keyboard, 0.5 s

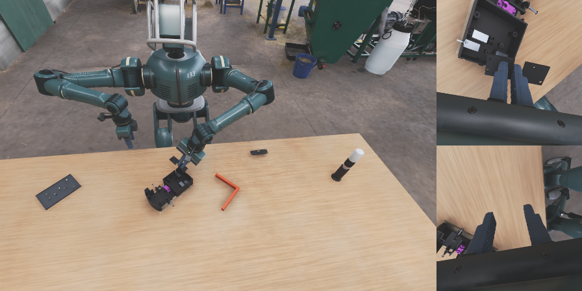R -345 711 619, 0 100 0, -16 0 99, 41. L -112 746 531, -45 89 -7, -78 -36 52, 7. Base. Camera 863, 5 75 65, 100 -6 0

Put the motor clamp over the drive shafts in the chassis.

L> f14 s22 e8 l18 x2
